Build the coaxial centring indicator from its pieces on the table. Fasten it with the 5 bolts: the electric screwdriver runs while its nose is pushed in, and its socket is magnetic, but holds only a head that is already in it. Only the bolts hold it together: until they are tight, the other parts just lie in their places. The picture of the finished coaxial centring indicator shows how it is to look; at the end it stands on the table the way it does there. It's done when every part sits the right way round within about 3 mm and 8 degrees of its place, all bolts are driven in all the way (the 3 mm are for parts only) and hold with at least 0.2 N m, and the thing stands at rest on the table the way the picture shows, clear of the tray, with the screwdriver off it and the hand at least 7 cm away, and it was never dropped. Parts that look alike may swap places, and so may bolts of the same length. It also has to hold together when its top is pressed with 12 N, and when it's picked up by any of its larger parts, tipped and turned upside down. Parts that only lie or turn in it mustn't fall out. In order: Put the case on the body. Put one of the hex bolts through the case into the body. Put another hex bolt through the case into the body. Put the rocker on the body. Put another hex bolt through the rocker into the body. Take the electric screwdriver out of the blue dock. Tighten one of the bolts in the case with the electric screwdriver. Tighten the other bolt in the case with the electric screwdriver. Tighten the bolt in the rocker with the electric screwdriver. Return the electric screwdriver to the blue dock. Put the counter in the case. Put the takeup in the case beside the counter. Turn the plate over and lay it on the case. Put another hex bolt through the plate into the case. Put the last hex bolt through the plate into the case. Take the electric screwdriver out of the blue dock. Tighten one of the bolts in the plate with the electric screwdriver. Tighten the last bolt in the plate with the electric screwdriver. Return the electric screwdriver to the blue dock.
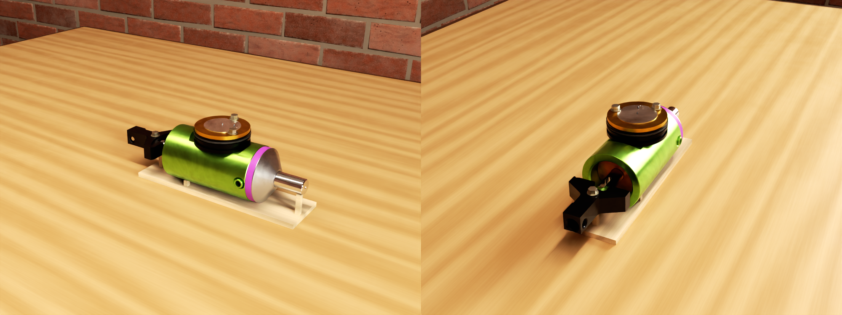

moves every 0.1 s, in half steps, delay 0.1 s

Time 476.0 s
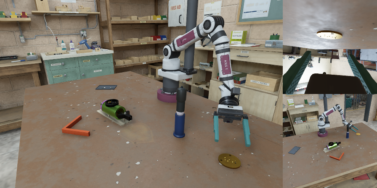C521 R572589366471543414595500468080

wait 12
R500502500
R498506499
R498510496
R493520492
R490530487
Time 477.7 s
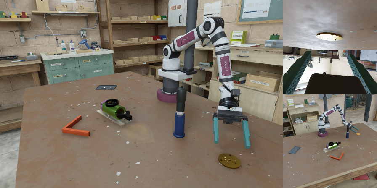C521 R572590366471543414595500468080

R491534483
R494532482
R493526487
R493520489
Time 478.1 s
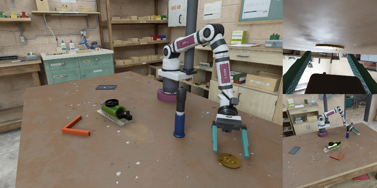C521 R570598362470543414595500467080

R498512493
R498506496
R500504497
R500504497500502500500
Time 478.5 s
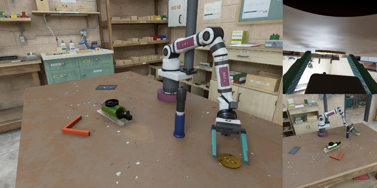C521 R569600361471543414595500468080

R500502497
R500502497500500500500
hold
hold
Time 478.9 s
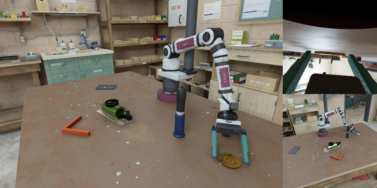C521 R569601360470543415594500467080

hold
hold
hold
hold
hold
hold
hold
hold
hold
hold
R500498500
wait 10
R500500500500500500460
R500500500500500500460
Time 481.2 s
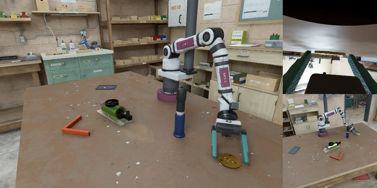C521 R569600360470542415594500467080

R500500500500500500460
R500500500500500500460
R500500500500500500490
R500500500500500500490
R500500500500500500490
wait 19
R502494501
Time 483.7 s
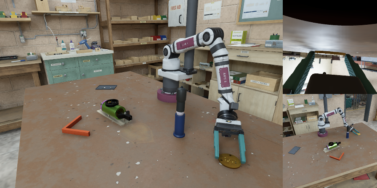C521 R569600360470542415594500467065

R500486503
R502478504505502497500
R504470508511504493500
R508468516519506489500
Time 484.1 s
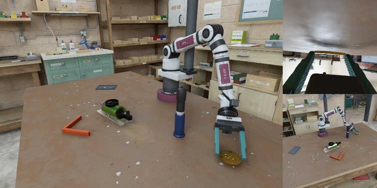C521 R569597361470545416594499466065

R510470526526506483500
R515476530529508479500
R518484529530508478500
R519488528529506479500
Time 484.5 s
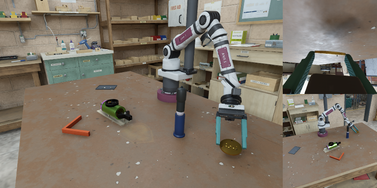C521 R572591367473564428592495461065

R517490524525504481500
R515492520521504483500
R514494518520504485500
R512496517518504486500
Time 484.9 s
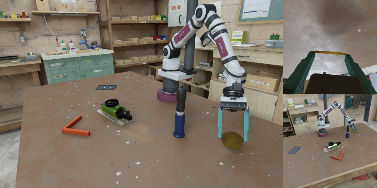C521 R575589372480578441589490456065

R512498517517504488500
R512498517517504488500
R510498516517504488500
R509498517519504489500
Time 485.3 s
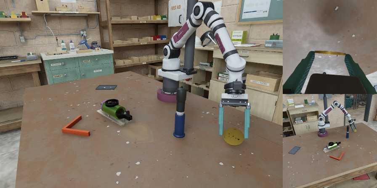C521 R578589375486587453587488452065

R510498520521506489500
R510500526527508485500
R512500530532508482500
R517502536538508477500
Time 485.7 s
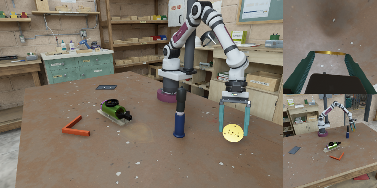C521 R580589380492595470583489446065

R525506545544508473500
R530510549546510470500
R530512549549510470500
R528512545548510471500
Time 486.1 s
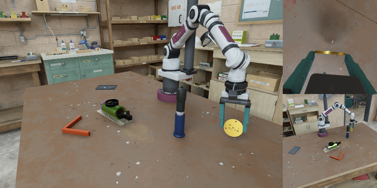C521 R585590390510599502577493437065

R523510538543508475500
R517508531533506480500
R510508520523504487500
R503506510512504494500
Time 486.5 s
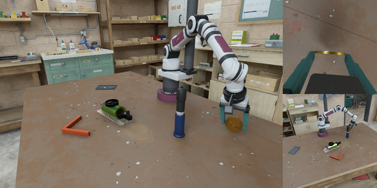C521 R590592397527592528574499432065

R500502503504502498500
hold
hold
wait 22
R499502502
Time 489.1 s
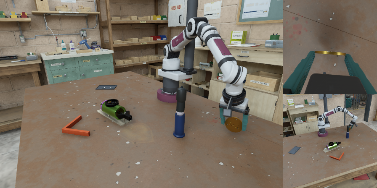C521 R590592398528591531573500431065

R499508502
R499512502
R500512500
R500508500
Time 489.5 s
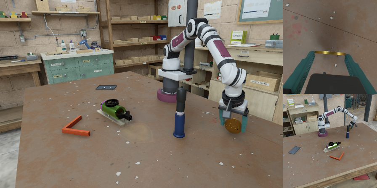C521 R590594398528591531573500431065

R499506502
hold
hold
hold
